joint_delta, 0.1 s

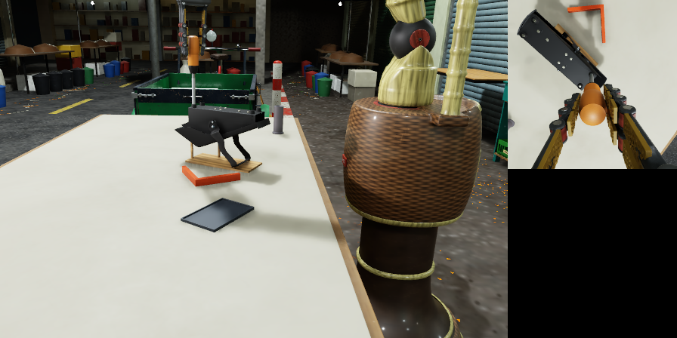R joints -2 18 16 79 -1 63 68, 677 16 351, 5 -2 -100, 91 41 3, 36. Torso joints 215. Base. Camera 457 1288 400, 3 -95 -31, -100 -3 1

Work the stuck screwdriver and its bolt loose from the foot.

R501498499501502500499484 B500500500
